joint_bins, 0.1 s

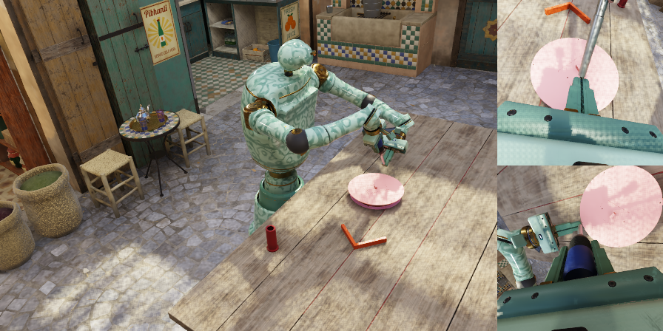R joints 103 28 -85 89 130 -83 84, 539 -22 252, 1 48 -88, -1 -88 -48, 37. L joints 59 33 -53 85 123 -77 141, 539 62 119, -2 -82 -58, -100 2 1, 2. Torso joints 271. Base. Camera 1136 -1468 1173, -57 62 -54, 78 62 -11

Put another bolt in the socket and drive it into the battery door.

128 128 128 128 128 128 128 47 128 128 128 128 128 128 128 0 128 128 128 128
